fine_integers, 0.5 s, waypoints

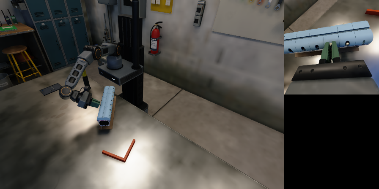R 510 374 867, -60 62 -50, 70 71 4, 6. Base. Camera 835 1017 1476, -60 -51 -62, -66 75 2
51047,37412,86696,-7928,-19791,-5062,600,0,0,0

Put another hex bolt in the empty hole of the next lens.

51098,37560,85638,-7927,-19791,-5062,0,-6,0,2
